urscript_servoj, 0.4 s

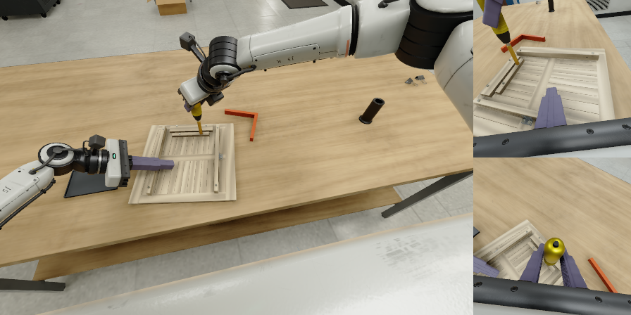R joints 99 17 -113 84 -110 42 -128, 631 13 148, 54 32 -78, 51 -86 0, 32. L joints 42 46 -59 81 -65 52 -77, 509 122 28, 15 -81 -57, -98 -17 -1, 0. Torso joints 342. Base. Head -12 55. Camera 139 -15 541, 56 -12 -82, -21 -98 0
servoj([1.7204, 0.3015, -1.9685, 1.4733, -1.9260, 0.7259, -2.2395]) # right
rq_move(191) # right
servoj([0.7251, 0.8109, -1.0259, 1.4080, -1.1359, 0.9055, -1.3514]) # left
rq_move(255) # left
set_torso([0.342])
set_base([0.000, 0.000, 0.0000])
set_head([-0.2095, 0.9588])

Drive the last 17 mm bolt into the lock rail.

servoj([1.6719, 0.3085, -1.9240, 1.4644, -1.9693, 0.7535, -2.2433]) # right
rq_move(255) # right
servoj([0.7256, 0.8055, -1.0305, 1.3972, -1.1404, 0.9083, -1.3522]) # left
